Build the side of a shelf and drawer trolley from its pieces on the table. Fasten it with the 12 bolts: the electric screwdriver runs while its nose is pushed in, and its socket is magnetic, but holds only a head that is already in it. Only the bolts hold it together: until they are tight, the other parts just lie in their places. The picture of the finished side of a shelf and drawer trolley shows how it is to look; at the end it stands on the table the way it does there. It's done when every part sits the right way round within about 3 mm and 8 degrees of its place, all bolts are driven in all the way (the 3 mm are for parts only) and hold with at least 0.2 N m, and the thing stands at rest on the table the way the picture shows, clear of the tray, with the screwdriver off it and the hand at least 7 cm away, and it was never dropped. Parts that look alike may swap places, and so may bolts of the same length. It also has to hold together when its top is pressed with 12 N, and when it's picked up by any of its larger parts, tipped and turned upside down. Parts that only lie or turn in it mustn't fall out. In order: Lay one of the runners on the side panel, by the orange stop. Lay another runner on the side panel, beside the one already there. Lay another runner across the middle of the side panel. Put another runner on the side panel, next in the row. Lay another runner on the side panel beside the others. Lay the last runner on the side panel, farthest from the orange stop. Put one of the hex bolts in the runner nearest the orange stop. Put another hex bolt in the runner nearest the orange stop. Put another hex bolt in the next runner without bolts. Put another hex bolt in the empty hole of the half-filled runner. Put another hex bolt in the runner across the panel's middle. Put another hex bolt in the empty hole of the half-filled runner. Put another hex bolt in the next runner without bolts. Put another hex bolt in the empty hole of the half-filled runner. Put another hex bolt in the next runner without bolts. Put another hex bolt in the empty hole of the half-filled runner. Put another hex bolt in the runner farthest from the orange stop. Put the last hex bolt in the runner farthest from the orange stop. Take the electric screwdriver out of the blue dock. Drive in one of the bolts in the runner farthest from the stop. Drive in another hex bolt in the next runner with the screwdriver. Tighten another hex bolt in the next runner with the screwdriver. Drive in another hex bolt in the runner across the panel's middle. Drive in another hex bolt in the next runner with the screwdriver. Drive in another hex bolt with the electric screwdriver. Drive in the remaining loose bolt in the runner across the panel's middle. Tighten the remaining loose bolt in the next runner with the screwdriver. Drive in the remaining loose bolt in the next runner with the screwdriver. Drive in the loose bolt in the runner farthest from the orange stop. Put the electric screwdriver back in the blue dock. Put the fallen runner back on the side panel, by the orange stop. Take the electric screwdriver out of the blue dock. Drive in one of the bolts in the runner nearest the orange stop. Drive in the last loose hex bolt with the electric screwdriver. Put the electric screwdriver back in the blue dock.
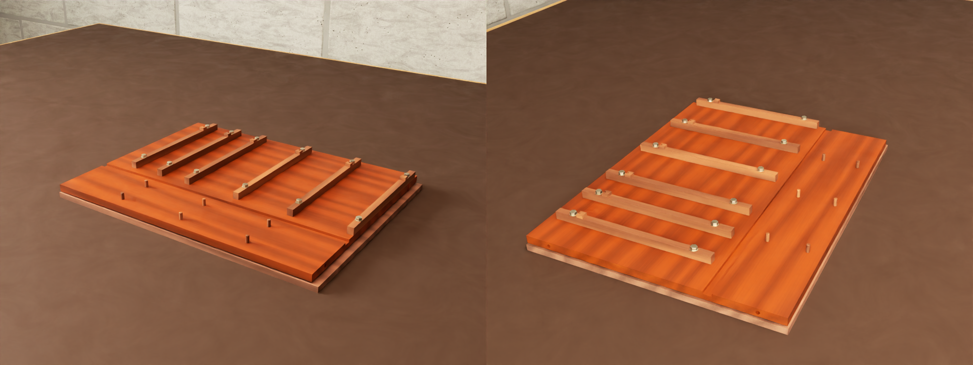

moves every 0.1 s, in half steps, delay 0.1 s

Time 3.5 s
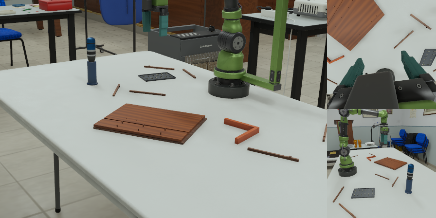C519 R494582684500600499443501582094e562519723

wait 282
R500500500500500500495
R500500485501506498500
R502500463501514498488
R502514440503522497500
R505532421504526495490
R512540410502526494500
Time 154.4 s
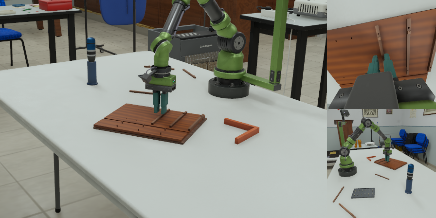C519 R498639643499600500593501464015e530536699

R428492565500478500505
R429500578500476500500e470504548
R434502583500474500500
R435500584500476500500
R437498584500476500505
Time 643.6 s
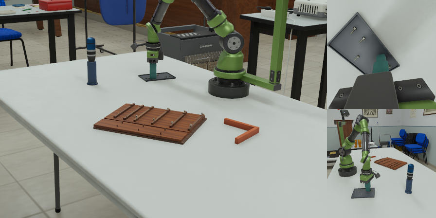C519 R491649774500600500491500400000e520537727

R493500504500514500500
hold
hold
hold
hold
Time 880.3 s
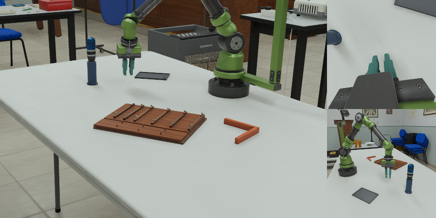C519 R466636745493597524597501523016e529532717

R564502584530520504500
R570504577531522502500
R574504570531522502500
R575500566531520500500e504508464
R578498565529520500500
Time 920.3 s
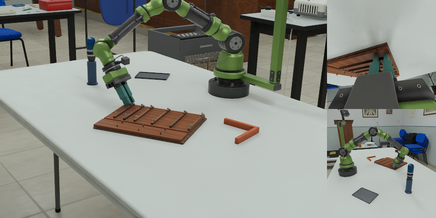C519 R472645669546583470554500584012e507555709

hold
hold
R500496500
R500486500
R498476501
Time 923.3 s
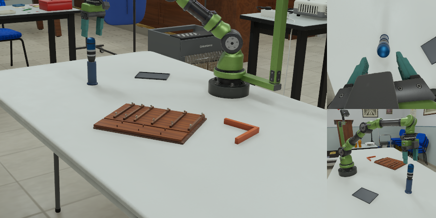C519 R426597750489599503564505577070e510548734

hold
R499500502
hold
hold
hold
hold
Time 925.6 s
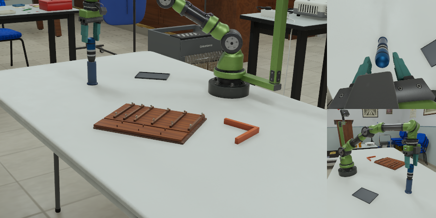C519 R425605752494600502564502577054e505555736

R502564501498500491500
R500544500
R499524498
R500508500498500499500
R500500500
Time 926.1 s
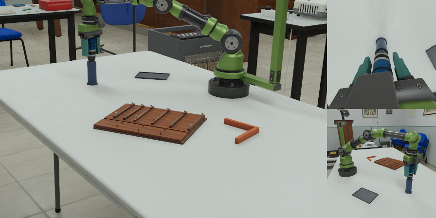C519 R425618752500600500564500577054e502560736

R500498500500500500460
R500498500500500500460
R500500500500500500460
hold
hold
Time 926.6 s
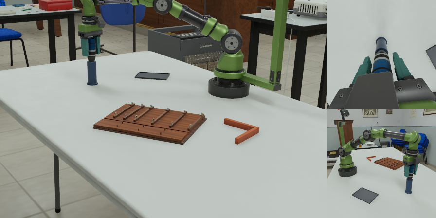C519 R426618752500600500564500577054e502561737

hold
R500498500500500500460
R500498500500500500462
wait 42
R500492500
R500482500
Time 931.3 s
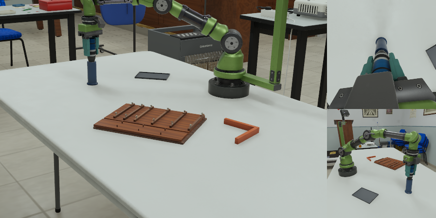C519 R426618752500600500564500577038e502561737

R502462501501500502500
R504442499503500505500
R505428497502500507500
R507422496502500509500
R511418497504500509500
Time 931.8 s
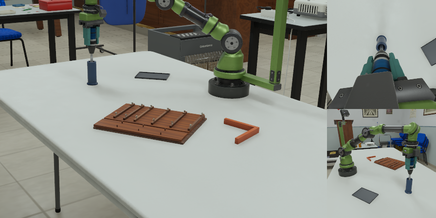C519 R426605752496600501564502577038e504556736

R515418498504500509500
R535438487
R562466469500500500500e571420482
R569486444497500495500
R561496428496500491500
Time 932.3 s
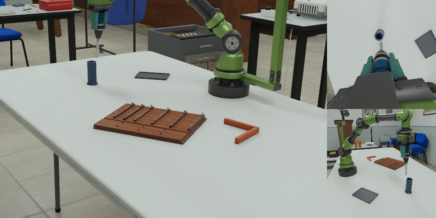C519 R437589747491600503564504577038e516541733

R529502419497500489500
R489502420497500489500
R457502436
R443502457499500496500
R456502478499500498500
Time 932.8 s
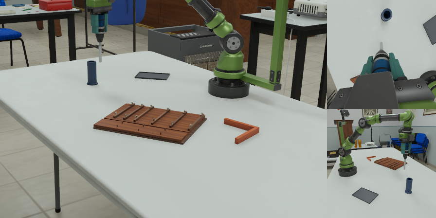C519 R436590728499600500564500577038e516540726

hold
hold
R500498500
hold
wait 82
R515500490
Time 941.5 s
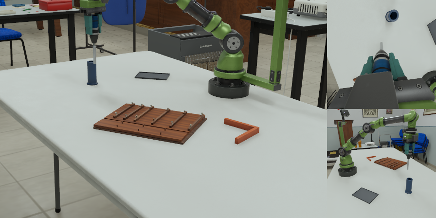C519 R433590726500600500564500577038e509549725

R540506469
R559508452
R568512440
R569516430
R567520421
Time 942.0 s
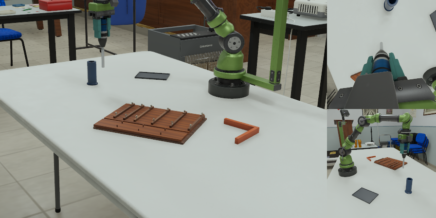C519 R444593717500600500564500577038e522536721

R565522416
R561524415
R558524416
R556524416
R555526413
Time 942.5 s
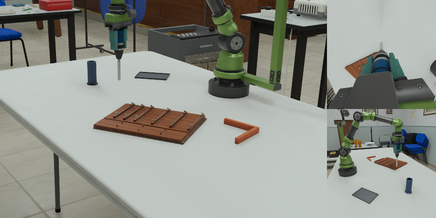C519 R461600695500600500564500577038e535528715

R550528410
R540528414
R517524430
R499518450
R495508474
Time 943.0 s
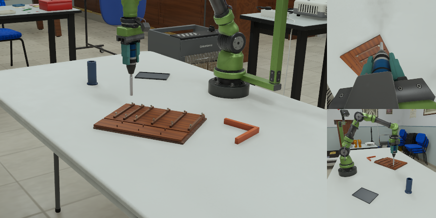C519 R472607672500600500564500577038e538528708

hold
hold
hold
hold
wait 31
R502502499
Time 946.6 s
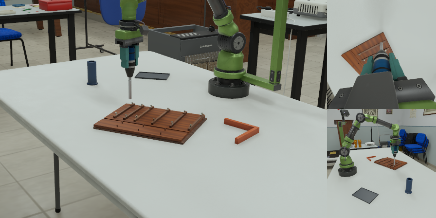C519 R472609669500600500564500577038e537530706

R507506496
R510508494
R508506494
R505504497
R502504501
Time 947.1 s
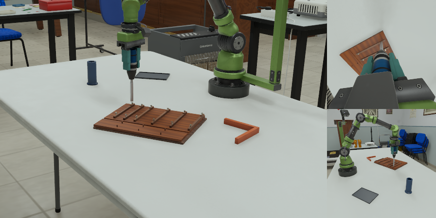C519 R473611668500600500564500577038e537529706

hold
R500502500
R500502500
R499502502
R499500502
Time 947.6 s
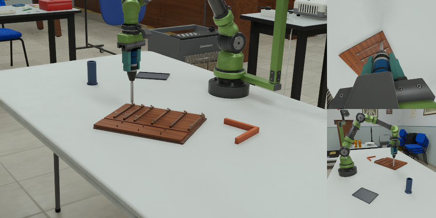C519 R473612668500600500564500577038e537530706

R499500502
hold
hold
hold
R498500499500498500500
R498500499500468500500
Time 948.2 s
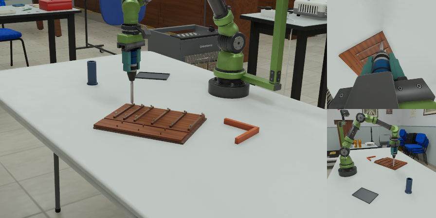C519 R473612668500600500564500577038e537530706

R498500499500424500500
R500500500499398502500
R500500500499394502500
R500502500500424500500
R499502502500468500500
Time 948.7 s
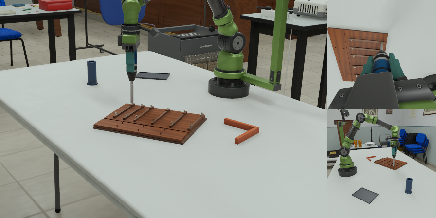C519 R473612668500600500495500600038e535530709

hold
hold
hold
hold
hold
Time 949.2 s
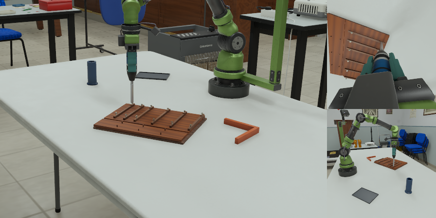C519 R473612668500600500488500599038e535530709

hold
hold
hold
hold
hold
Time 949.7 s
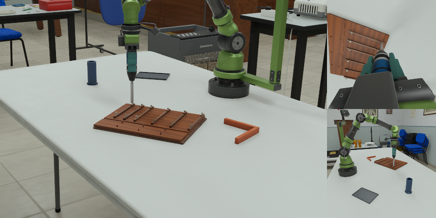C519 R473612668500600500488500599038e535530709

hold
hold
hold
hold
hold
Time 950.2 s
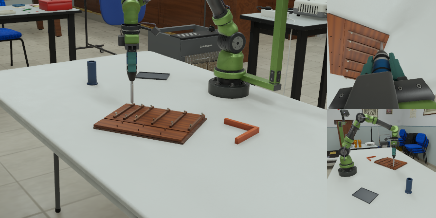C519 R473612668500600500488500599038e535530709

hold
R498500499
R498500499500502500500
R498500499500536500500
R499500502500580500500e503500497
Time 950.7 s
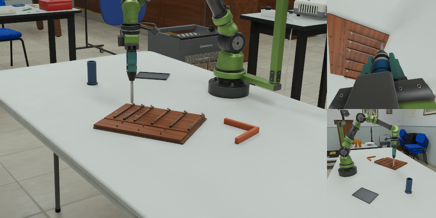C519 R473612668501600500492500600038e535530708

R499500502499604502500
R499498502499606502500
R502496501500572500500
hold
R500498500500504500500
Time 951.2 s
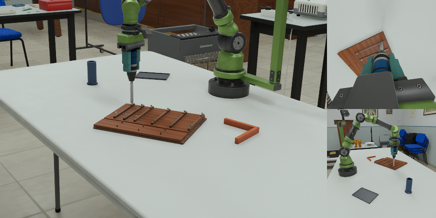C519 R473612669500600499564500577038e537529707

hold
hold
R500498500500500500500
hold
hold
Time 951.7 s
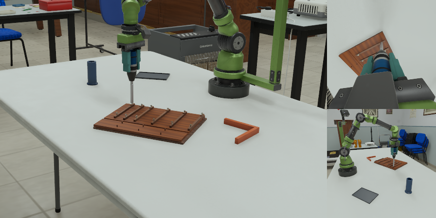C519 R473612669500600499564500577038e537529707

hold
hold
hold
hold
hold
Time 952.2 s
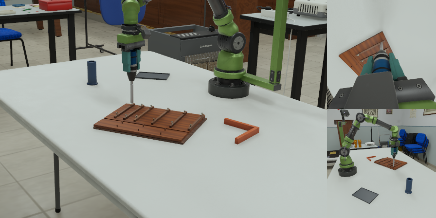C519 R473612669500600499564500577038e537529707

hold
hold
hold
hold
hold
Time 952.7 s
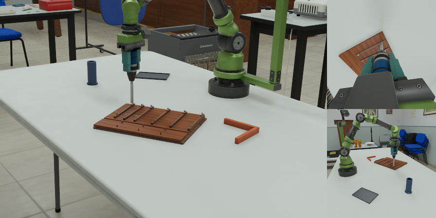C519 R473612669500600499564500577038e537529707

hold
hold
hold
hold
hold
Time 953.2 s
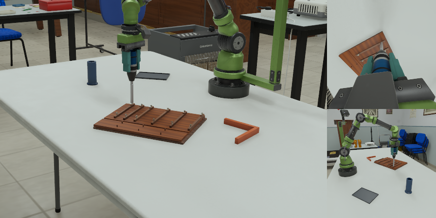C519 R473612669500600499564500577038e537529707

hold
hold
hold
hold
R501498498
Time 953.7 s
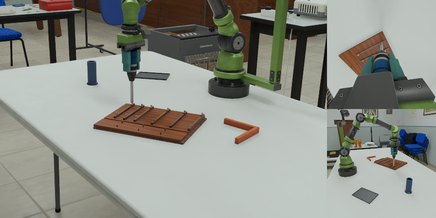C519 R473612669500600499564500577038e537529707

R499496498
hold
hold
R500500500
R500502500
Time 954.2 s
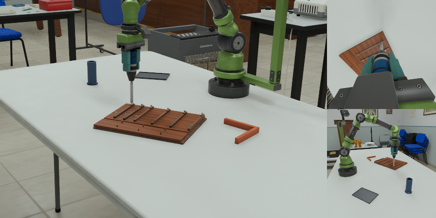C519 R473612669500600499564500577038e536530707

hold
hold
hold
hold
hold
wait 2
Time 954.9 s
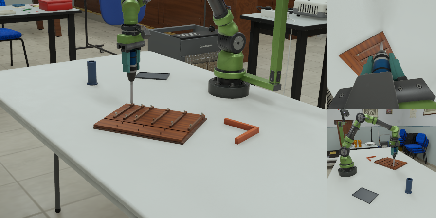C519 R473612669500600499564500577038e536530707

hold
hold
hold
hold
hold
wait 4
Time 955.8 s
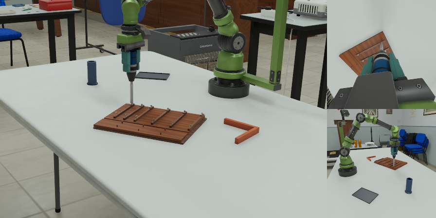C519 R473612669500600499564500577038e536530707

hold
R500500500
R500504500
R500506500
R500510500
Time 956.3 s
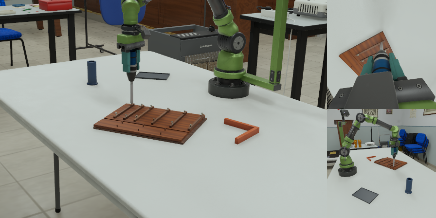C519 R473613669500600499564500577038e536530707

hold
hold
R500506500
hold
hold
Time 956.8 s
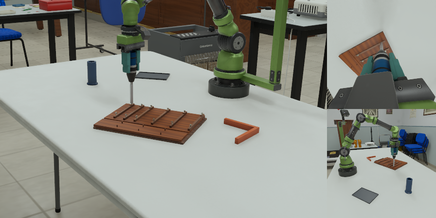C519 R473613669500600500564500577038e536530706

hold
hold
hold
R500506500
R498508499
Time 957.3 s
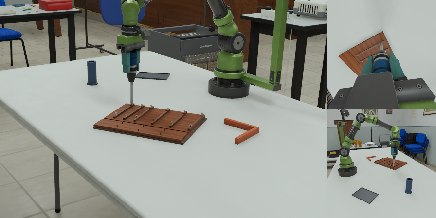C519 R473613669501600500564500577038e536530706

hold
hold
hold
hold
R500500500
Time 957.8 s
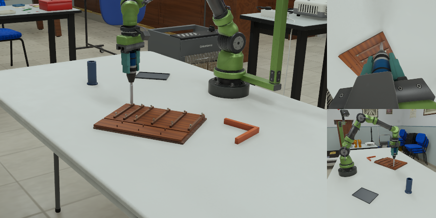C519 R473613668501600500564500577038e536530706

R498496499
R498496499
hold
hold
hold
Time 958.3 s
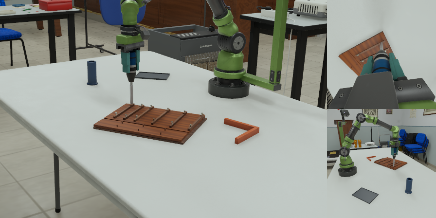C519 R473613668501600500564500577038e536530706

hold
hold
hold
hold
hold
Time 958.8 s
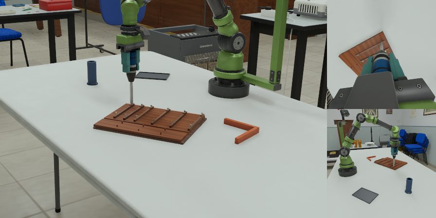C519 R473613668501600500564500577038e536530706

hold
hold
hold
hold
hold
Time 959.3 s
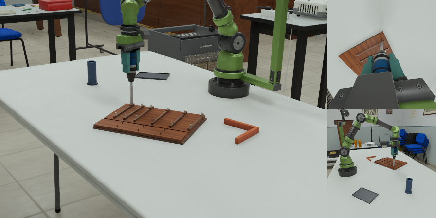C519 R473613668501600500564500577038e536530706

hold
hold
hold
hold
hold
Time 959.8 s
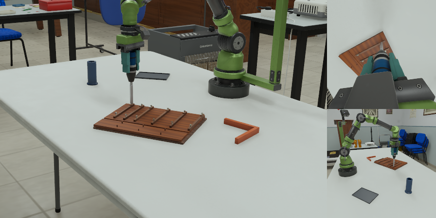C519 R473613668501600500564500577038e536530706

hold
hold
hold
hold
hold
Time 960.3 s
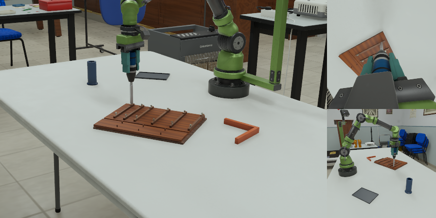C519 R473613668501600500564500577038e536530706

hold
hold
hold
hold
hold
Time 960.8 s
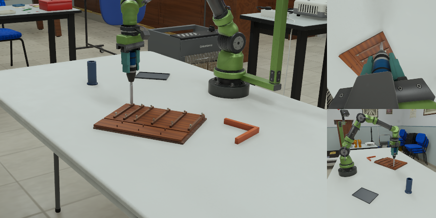C519 R473613668501600500564500577038e536530706

hold
hold
hold
hold
hold
